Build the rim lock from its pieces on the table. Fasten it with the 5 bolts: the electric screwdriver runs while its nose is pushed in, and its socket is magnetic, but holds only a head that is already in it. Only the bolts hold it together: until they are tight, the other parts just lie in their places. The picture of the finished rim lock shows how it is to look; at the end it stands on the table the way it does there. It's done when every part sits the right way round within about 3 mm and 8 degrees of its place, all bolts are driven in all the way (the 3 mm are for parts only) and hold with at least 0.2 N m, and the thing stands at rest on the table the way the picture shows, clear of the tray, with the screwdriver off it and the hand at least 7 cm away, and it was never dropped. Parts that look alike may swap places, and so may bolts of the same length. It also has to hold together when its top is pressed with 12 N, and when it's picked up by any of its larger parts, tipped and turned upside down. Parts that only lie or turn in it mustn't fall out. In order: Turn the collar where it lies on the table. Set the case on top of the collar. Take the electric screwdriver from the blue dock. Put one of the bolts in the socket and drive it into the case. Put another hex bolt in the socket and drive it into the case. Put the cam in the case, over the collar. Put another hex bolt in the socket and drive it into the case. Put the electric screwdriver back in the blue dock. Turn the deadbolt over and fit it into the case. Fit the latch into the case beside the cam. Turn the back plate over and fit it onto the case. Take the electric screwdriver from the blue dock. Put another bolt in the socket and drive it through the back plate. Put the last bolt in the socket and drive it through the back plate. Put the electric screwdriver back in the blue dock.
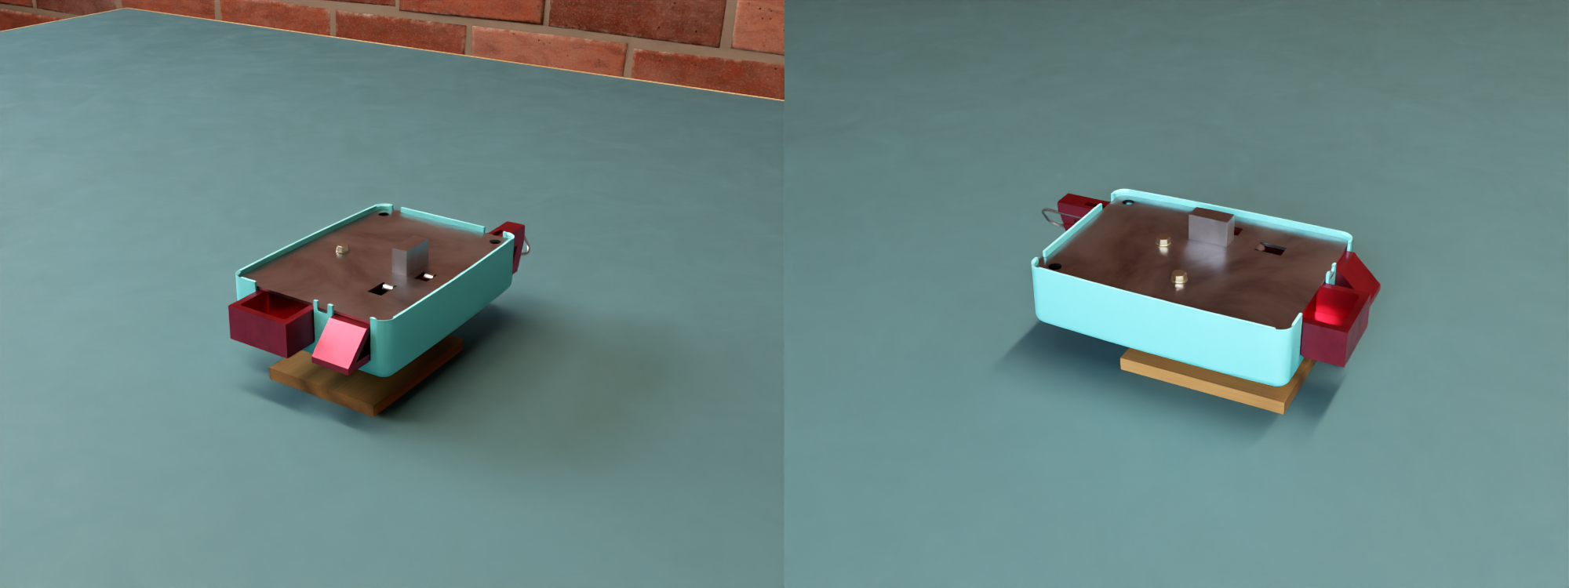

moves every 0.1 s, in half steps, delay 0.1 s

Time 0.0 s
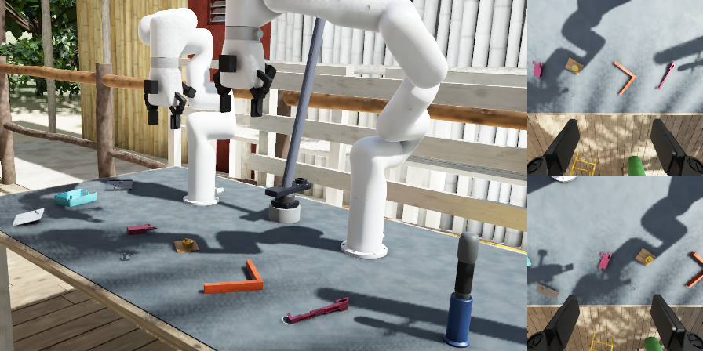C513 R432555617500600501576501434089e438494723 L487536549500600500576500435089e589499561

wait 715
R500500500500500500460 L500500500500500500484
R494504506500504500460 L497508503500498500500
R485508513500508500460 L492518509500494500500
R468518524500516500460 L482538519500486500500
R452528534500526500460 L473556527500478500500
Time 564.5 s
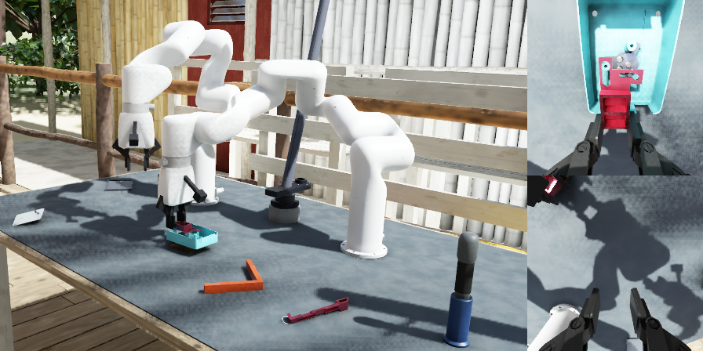C513 R410587634501600499401501484040e454494726 L444618600500600501438501421031e535531647

hold
hold
hold
hold
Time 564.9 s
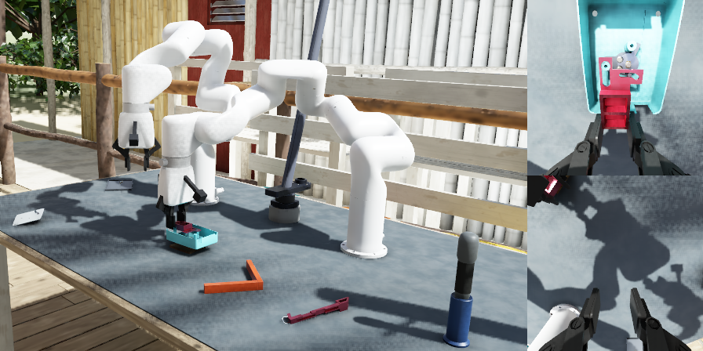C513 R410587634501600499401501484040e454494726 L444618600500600501438501421031e535531647

hold
hold
hold
hold
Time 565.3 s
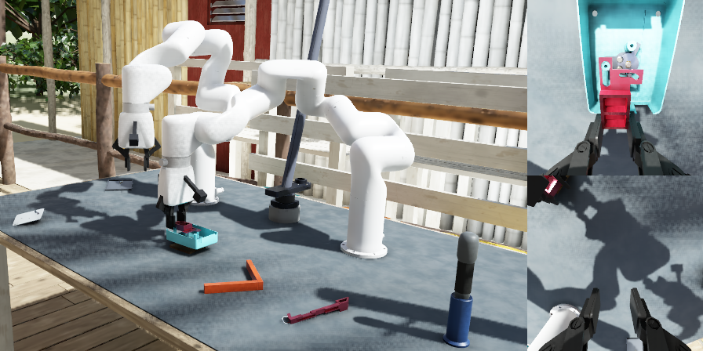C513 R410587634501600499401501484040e454494726 L444618600500600501438501421031e535531647

hold
hold
hold
hold
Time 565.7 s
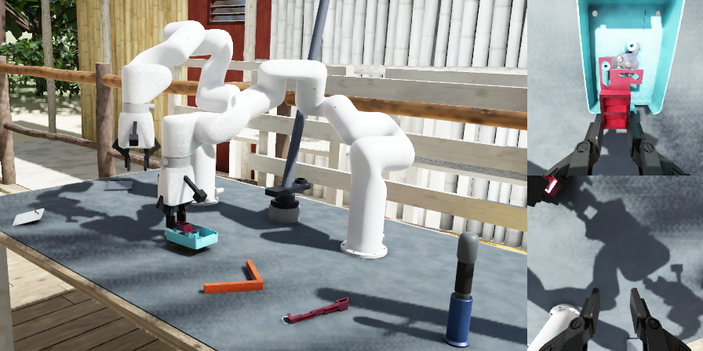C513 R410587634501600499401501484040e454494726 L444618600500600501438501421031e535531647

hold
hold
hold
hold
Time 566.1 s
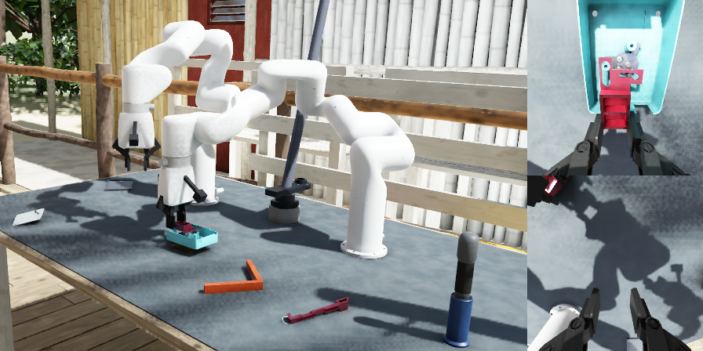C513 R410587634501600499401501484040e454494726 L444618600500600501438501421031e535531647

hold
hold
hold
hold
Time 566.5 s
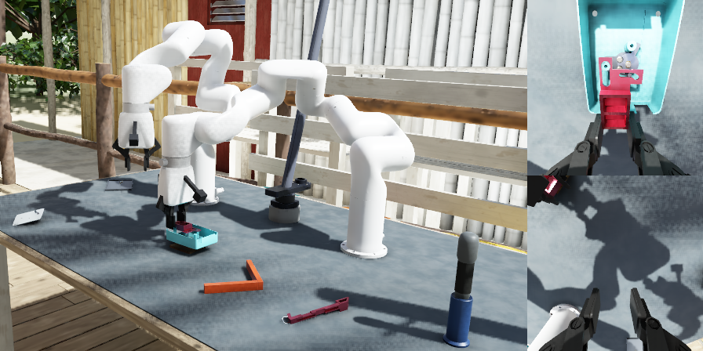C513 R410587634501600499401501484040e454494726 L444618600500600501438501421031e535531647

hold
hold
hold
hold
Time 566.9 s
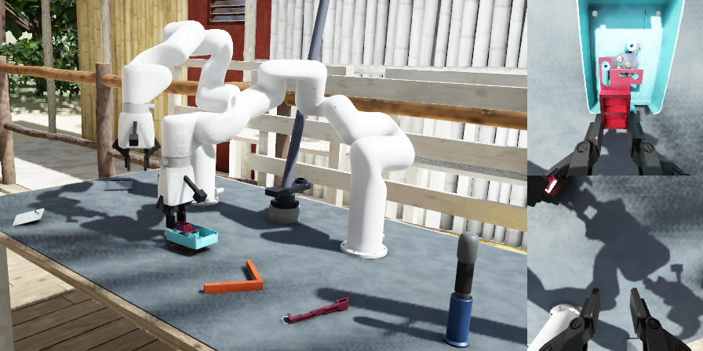C513 R410587634501600499401501484040e454494726 L444618600500600501438501421031e535531647

L501498501501502501500
L500494503504502504500
L499494501504502504500
L500496500503500503500
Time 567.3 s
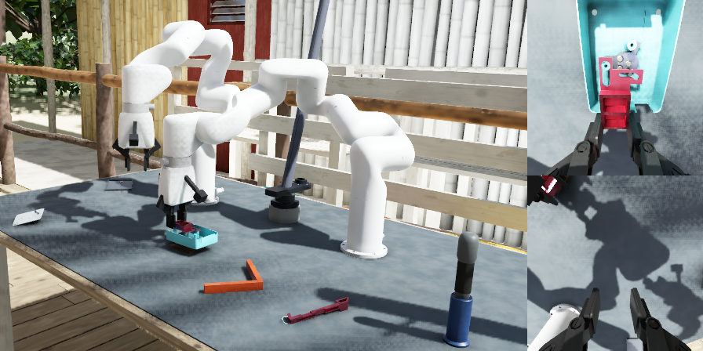C513 R410587634501600499401501484040e454494726 L444617600498600503437501422031e536530647

L500500500
hold
L501502499
hold
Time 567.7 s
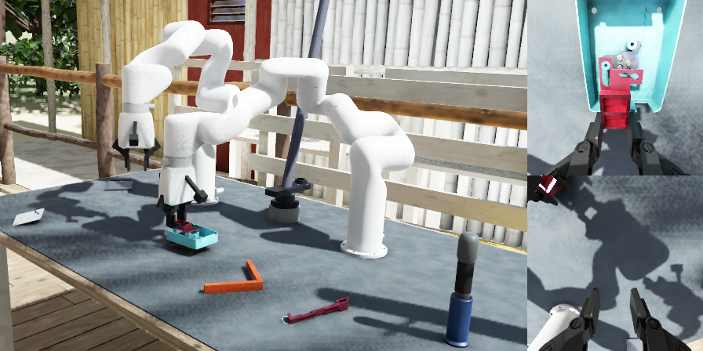C513 R410587634501600499401501484040e454494726 L444617600497600503437501422031e536529647

L503500500
L501500501
L500500503
L499500501
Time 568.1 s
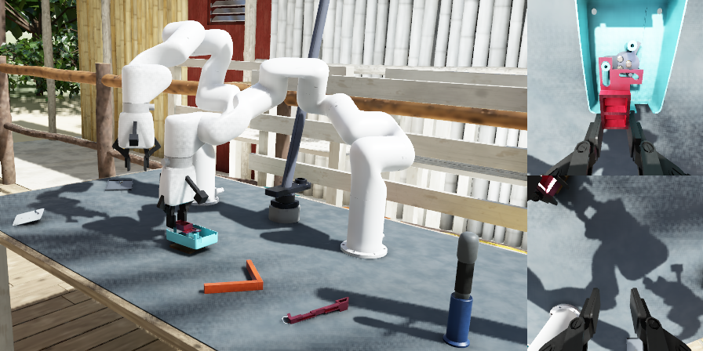C513 R410587634501600499401501484040e454494726 L445617600497600503437501422031e536529647

hold
L499500499
hold
hold
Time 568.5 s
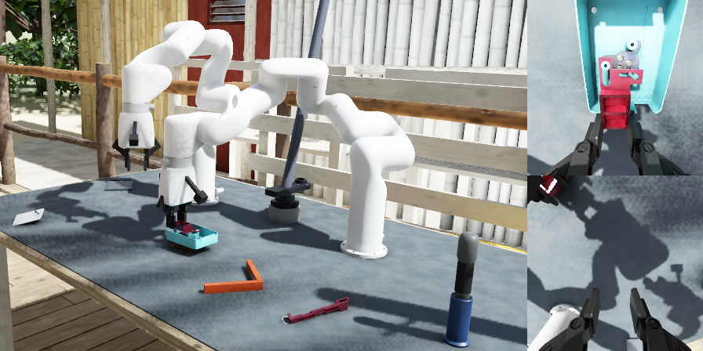C513 R410587634501600499401501484040e454494726 L444617600498600503437501422031e536530647

hold
hold
hold
hold
